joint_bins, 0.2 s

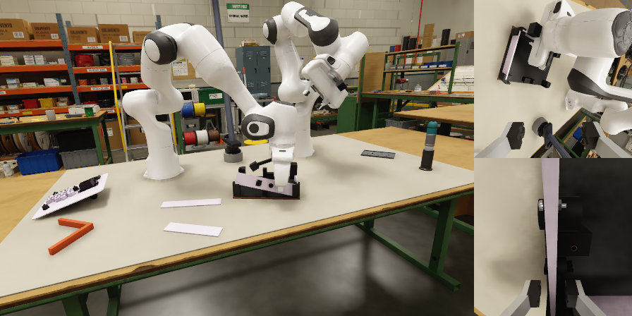R joints 12 38 27 115 -30 37 -183, 514 11 810, -2 -4 -100, -89 46 0, 25. L joints -15 -28 22 151 62 68 -27, 431 188 1087, -1 -70 -71, 0 -71 70, 60. Camera 1278 -384 1172, -91 29 -29, 32 95 -5

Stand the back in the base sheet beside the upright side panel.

132 130 128 118 131 149 127 65 128 128 128 128 128 128 128 193
